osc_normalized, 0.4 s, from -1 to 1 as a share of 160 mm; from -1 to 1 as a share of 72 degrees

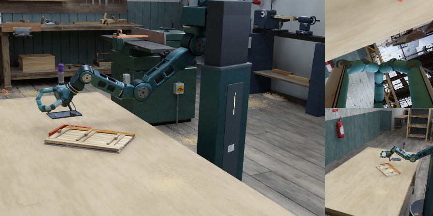R 330 683 113, 16 93 -33, -55 37 75, 2, tips 0 -10 136, 8 5 135, -7 4 135. Base. Camera -1281 1561 593, 68 -68 -26, -70 -71 3

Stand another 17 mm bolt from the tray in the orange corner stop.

[-0.189, -0.036, -0.068, -0.101, -0.134, 0.146, 1.00, 0.000, 0.000, 0.000, 0.000, 0.000, 0.000, 0.000, 0.000, 0.000, 0.000, 0.000, 0.000]
